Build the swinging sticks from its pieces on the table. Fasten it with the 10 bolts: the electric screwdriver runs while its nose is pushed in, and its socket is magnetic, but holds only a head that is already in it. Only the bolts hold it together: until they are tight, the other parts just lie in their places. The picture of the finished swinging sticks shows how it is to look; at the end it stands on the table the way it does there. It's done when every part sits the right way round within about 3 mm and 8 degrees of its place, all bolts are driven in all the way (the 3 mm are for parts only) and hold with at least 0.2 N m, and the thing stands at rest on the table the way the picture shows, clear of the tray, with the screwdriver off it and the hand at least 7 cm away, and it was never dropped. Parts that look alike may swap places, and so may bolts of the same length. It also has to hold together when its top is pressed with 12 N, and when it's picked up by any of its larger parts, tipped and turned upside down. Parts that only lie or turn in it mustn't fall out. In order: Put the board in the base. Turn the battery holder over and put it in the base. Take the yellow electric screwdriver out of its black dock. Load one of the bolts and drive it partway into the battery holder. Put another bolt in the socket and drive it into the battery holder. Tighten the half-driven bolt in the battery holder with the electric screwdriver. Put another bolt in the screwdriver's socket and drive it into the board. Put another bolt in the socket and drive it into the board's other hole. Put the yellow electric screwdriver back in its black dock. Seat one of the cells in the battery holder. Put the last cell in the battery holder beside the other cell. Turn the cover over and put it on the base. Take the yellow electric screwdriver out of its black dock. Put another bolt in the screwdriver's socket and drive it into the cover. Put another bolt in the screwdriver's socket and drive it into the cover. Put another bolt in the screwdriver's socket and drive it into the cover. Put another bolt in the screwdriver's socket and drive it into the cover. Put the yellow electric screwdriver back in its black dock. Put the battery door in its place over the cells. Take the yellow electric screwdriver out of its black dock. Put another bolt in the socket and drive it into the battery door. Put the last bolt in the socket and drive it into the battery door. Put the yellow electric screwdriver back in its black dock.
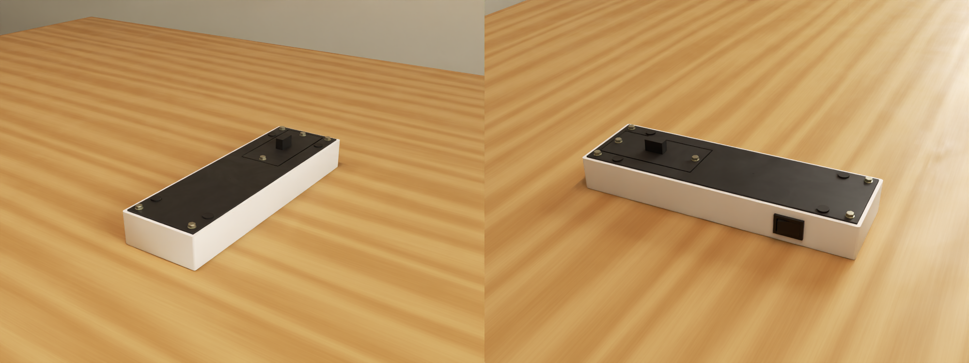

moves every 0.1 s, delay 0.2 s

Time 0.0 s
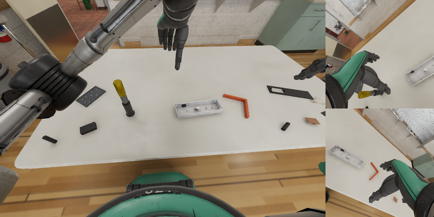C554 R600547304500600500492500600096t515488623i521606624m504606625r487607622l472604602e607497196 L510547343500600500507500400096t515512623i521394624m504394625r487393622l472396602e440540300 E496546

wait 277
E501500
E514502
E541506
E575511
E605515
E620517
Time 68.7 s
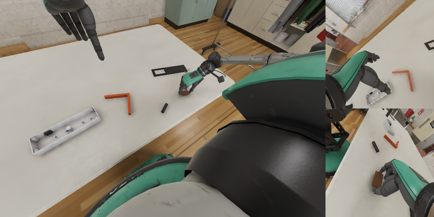C558 R547625354494600498405494468032t515515625i515580626m506543574r490540566l478539560e610534307 L458549329500600500558500419096t515512623i521394624m504394625r487393622l472396602e420543255 E465552

Ri500495500m500500497
Rt500503500r500500498l500500498
Rt500504500
Rm500500499
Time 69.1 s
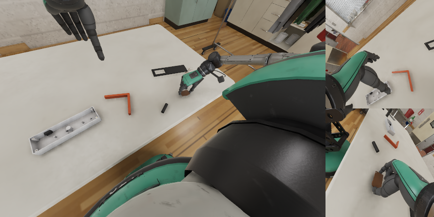C558 R547625354494600498405494468032t515515624i515579625m506544570r490540563l478539557e610534307 L458549329500600500558500419096t515512623i521394624m504394625r487393622l472396602e420543255 E465552

hold
hold
Rt500505500i500496500m500500499r499501499
Rl500501499
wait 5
Ri501496499
hold
hold
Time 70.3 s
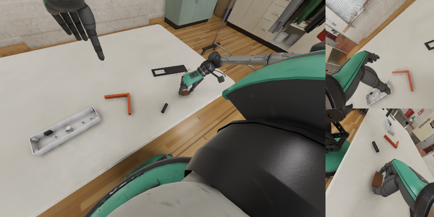C558 R547624354494600498405494468031t515515625i515579626m506544568r490541561l478541555e610534307 L458549329500600500558500419096t515512623i521394624m504394625r487393622l472396602e420543255 E465552

hold
Ri500496500
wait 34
R500496499 L498500499499500499500
R500491499 L494500498499501497500e492497495
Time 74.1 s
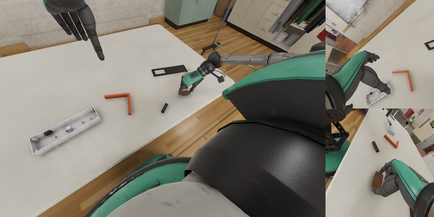C558 R547624354494600498405494468031t515515625i515579625m506544568r490541561l478541555e610534307 L458549329500600500558500419096t515512623i521394624m504394625r487393622l472396602e420543255 E465552

R499484500 L487500495498502494500e484495489
R496478499 L480499491496503490500e478495483
R488476498 L472500488495505487500e472496477
R478479497500499500500 L466500485494506484500e468496471
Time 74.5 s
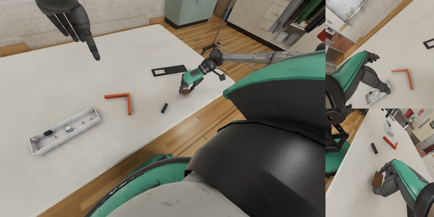C558 R544617353494600498405494470031t515515625i515579625m506544568r490541561l478541555e607530304 L452546329505600498555495417096t515512623i521394624m504394625r487393622l472396602e413539255 E465552

R466486495500498500500 L461500482495505483500
R456491493500498500500 L458499480497505483500e475509466
R451495491500498500500 L458501478498505484500
R449495490500498501500 L457500475499504486500
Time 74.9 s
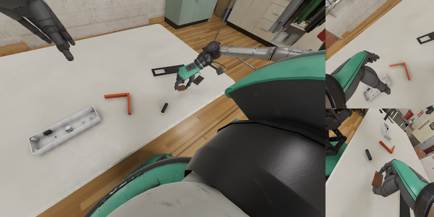C559 R539613353494600498406494467031t515515625i515579625m506544568r490541561l478541555e611533305 L444549322524597490549480415096t515512623i521394624m504394625r487393622l472396602e406541242 E465552

R449497488500498500500 L457501473500503488500
R449496488500498500500 L457500471501503489500
R449496488500497500500 L459500470502502491500
R450496488500497501500 L460500468503502492500
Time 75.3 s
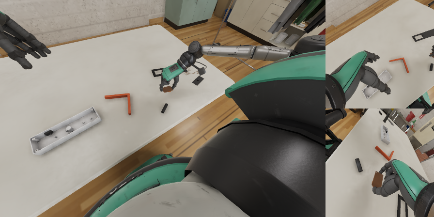C558 R515609349495600498406494467031t515515625i515579625m506544568r490541561l478541555e599533311 L423546315542590487536470412096t515512623i521394624m504394625r487393622l472396602e391543232 E465552

R450497486e473506520 L462500466503502494500
R451496485501498501500 L464501465503501495500
R451496484501497500500 L466500464504501497500
R451497483500497500500 L466500463504501499500
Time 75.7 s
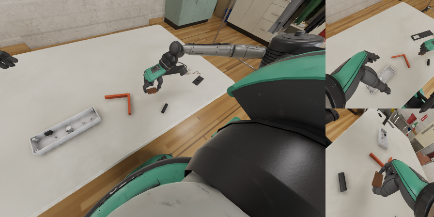C558 R496611342495600497408494461031t515515625i515579625m506544568r490541561l478541555e594540321 L410550297552585490532470410096t515512623i521394624m504394625r487393622l472396602e394551213 E465552

R451498482 L467499462504501500500
R452499481500498501500e464503515 L468500462504501501500e498495457
R454499480500497501500 L470500461505502502500
R454500479 L471499460504502504500
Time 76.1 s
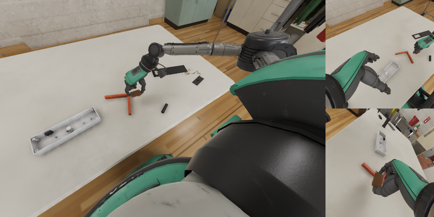C558 R475607338495600497408494460031t515515625i515579625m506544568r490541561l478541555e575540327 L393547288553584493529474408096t515512623i521394624m504394625r487393622l472396602e385548200 E465552

R454501477501498500500 L472498459504503505500
R454502476501497500500 L474499458504503507500
R457502476500497501500e459502504 L477500459504504509500e511482456
R460502477500498501500 L480499462504505510500e511491466
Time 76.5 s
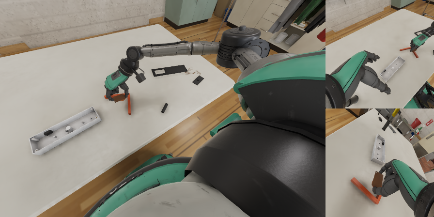C558 R458610326495600497411494454031t515515625i515579625m506544568r490541561l478541555e564544332 L385549266548588499529483406096t515512623i521394624m504394625r487393622l472396602e393547178 E465552

R461501476500498501500 L483499465503507511500
R460502474500497500500 L485500467503509512500
R459501471500497500500 L487499469503510513500
R460503469501497500500e458501491 L490500474502510514500
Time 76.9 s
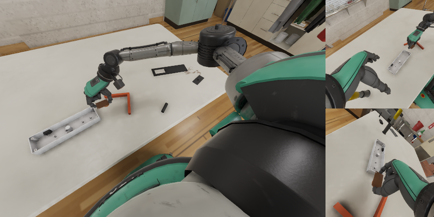C559 R440612318495600496412494453031t515515625i515579625m506544568r490541561l478541555e544546331 L373550254537593500522491403096t515512623i521394624m504394625r487393622l472396602e391545165 E465552

R460502468501497501500 L495500480501511514500
R462502467 L499500487501513514500
R463503466500498501500e460503483 L501500492501513513500
R463503465500497501500 L502500496501512511500
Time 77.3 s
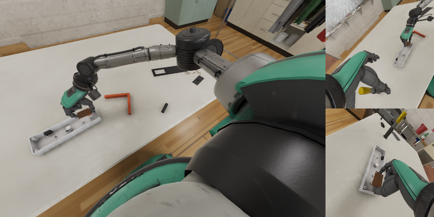C558 R426612303496600496415494447031t515515625i515579625m506544568r490541561l478541555e530547329 L373549241516599501510499400096t515512623i521394624m504394625r487393622l472396602e401553163 E465552

R465502466500497501500 L502500498500509508500
R470503467500497500500 L502500499500506505500
R477502474 L501499499500503503500
R484501481
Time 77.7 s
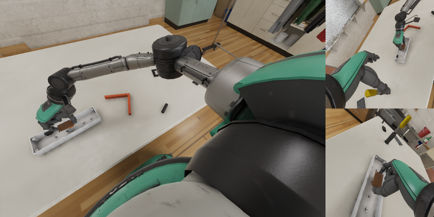C558 R411614289496600496417494444031t515515625i515579625m506544568r490541561l478541555e514549321 L373550240502600500494500400096t515512623i521394624m504394625r487393622l472396602e402556163 E465552

R492500490500500501500e491498494
R497500496
hold
hold
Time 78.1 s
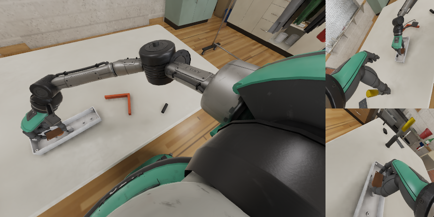C558 R406615282496600496418494443031t515515625i515579625m506544568r490541561l478541555e506550315 L373550240500600500493500400096t515512623i521394624m504394625r487393622l472396602e402556163 E465552

L500500500
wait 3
E507500
E529500
E561502
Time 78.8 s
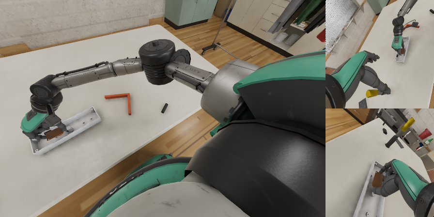C558 R405615282495600496418494443031t515515625i515579625m506544568r490541561l478541555e506550315 L373550240500600500493500400096t515512623i521394624m504394625r487393622l472396602e402556163 E465552

E597503
E626504
E645505
E649505
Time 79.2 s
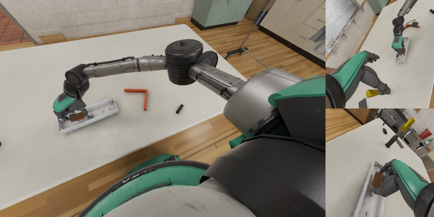C560 R413614302495600497408494461031t515515625i515579625m506544568r490541561l478541555e518548314 L372548267500600500473500404096t515512623i521394624m504394625r487393622l472396602e385555186 E479552

Rt499504499 E639505
E615504
E580502
hold
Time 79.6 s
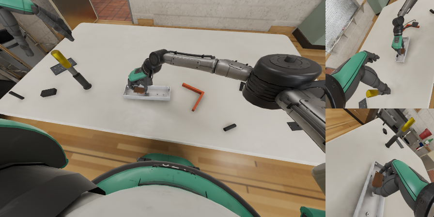C561 R466614342494600500402494518031t514515624i515579625m506544568r490541561l478541555e561549294 L413549335500600500424500434096t515512623i521394624m504394625r487393622l472396602e380555260 E513554

Rt501504500
hold
hold
hold
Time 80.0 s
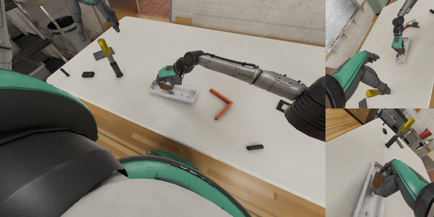C562 R498613338494600502410494544031t514515624i515579625m506544568r490541561l478541555e575548266 L444548346500600500409500458096t515512623i521394624m504394625r487393622l472396602e392554284 E525554

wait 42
Rt501504500
hold
hold
hold
hold
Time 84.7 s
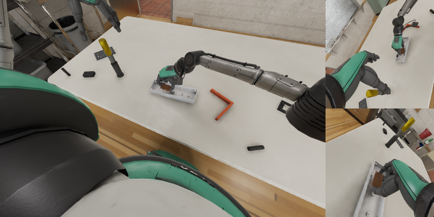C562 R498613338494600502411494545031t515515625i515579625m506544568r490541561l478541555e575548266 L445548346500600500409500458096t515512623i521394624m504394625r487393622l472396602e392554284 E526554

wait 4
R500501500500499500500
R500504500
R499508499
R498510499501499499500
R498512499
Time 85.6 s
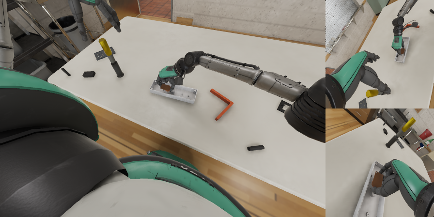C562 R498613338494600502410494544031t515515625i515579625m506544568r490541561l478541555e575548266 L445548346500600500409500458096t515512623i521394624m504394625r487393622l472396602e392554284 E526554

R499512499501499500500
R500510500500499500500t500504499
R500507500
R500504500
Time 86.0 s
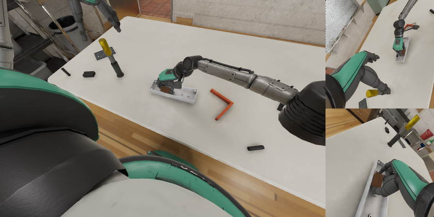C562 R498618338495600503410494543031t515515625i515579625m506544568r490541561l478541555e574551265 L445548346500600500409500458096t515512623i521394624m504394625r487393622l472396602e392554284 E526554

R500502500
R500500500
hold
hold
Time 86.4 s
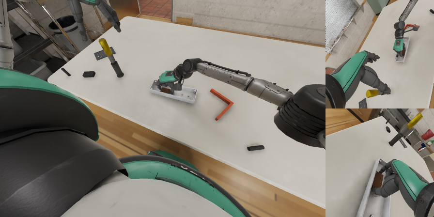C562 R498620338495600503409494542031t515515624i515579625m506544568r490541561l478541555e573552265 L445548346500600500409500458096t515512623i521394624m504394625r487393622l472396602e392554284 E526554

Rt499504500
hold
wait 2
Rt501505500
hold
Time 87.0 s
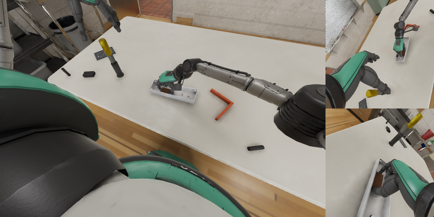C562 R498620338495600503410494542031t514515624i515579625m506544568r490541561l478541555e573552265 L445548346500600500409500458096t515512623i521394624m504394625r487393622l472396602e392554284 E526554

hold
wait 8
R501500499
hold
R502501499500500501500
